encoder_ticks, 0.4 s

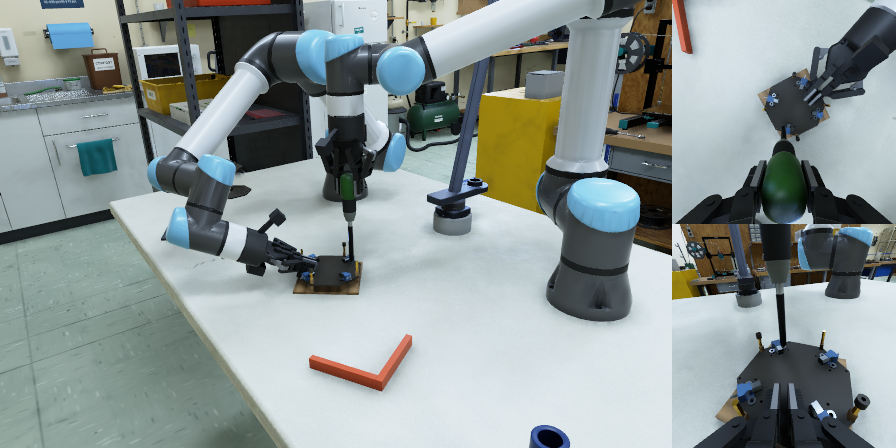R joints 19 46 78 66 57 21, 454 -2 804, -85 27 -45, 32 94 -4, 7. L joints 37 0 111 111 90 60, 352 30 970, 0 0 -100, 38 -92 0, 36. Camera 917 860 1295, -50 -78 -38, -83 55 -5
2266,2575,2937,2799,2697,2290,7,2473,2049,3305,3309,3074,2731,36

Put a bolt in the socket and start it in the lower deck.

2269,2577,2945,2819,2702,2301,9,2469,2050,3306,3310,3070,2726,26
